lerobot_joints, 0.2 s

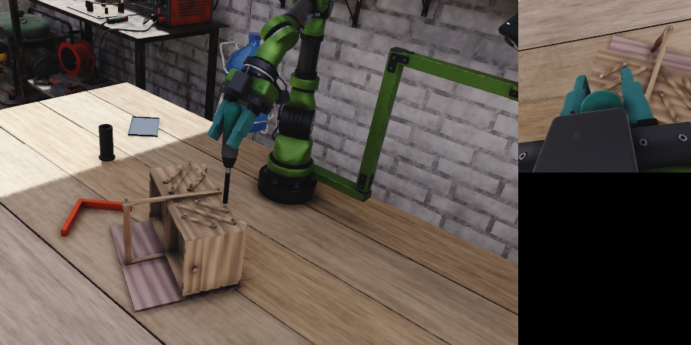R joints -23 -7 -3 107 -31 53 14, 414 104 330, 62 1 -79, 1 -100 0, 37. Camera 1016 626 708, -71 -51 -49, -63 77 12
{"j1.pos": -23.4, "j2.pos": -7.2, "j3.pos": -2.9, "j4.pos": 107.0, "j5.pos": -31.4, "j6.pos": 52.7, "j7.pos": 14.2, "grip.pos": 40}

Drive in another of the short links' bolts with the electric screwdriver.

{"j1.pos": -23.4, "j2.pos": -7.3, "j3.pos": -2.9, "j4.pos": 106.9, "j5.pos": -31.3, "j6.pos": 52.9, "j7.pos": 14.1, "grip.pos": 29}
